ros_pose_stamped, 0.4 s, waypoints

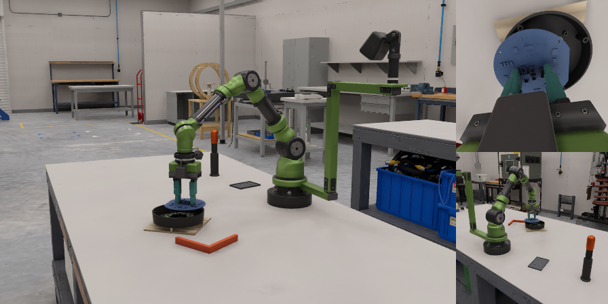R 449 99 90, 1 0 -100, 78 -63 0, 40. Camera 933 1552 513, -39 -90 -17, -92 40 0
pose: {position: {x: 0.4487, y: 0.0989, z: 0.0897}, orientation: {x: 0.902, y: 0.431, z: 0.002, w: 0.001}}
gripper: {position: 0.0402}

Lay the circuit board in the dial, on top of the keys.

pose: {position: {x: 0.4653, y: 0.0811, z: 0.0800}, orientation: {x: 0.902, y: 0.432, z: 0.003, w: 0.003}}
gripper: {position: 0.0338}
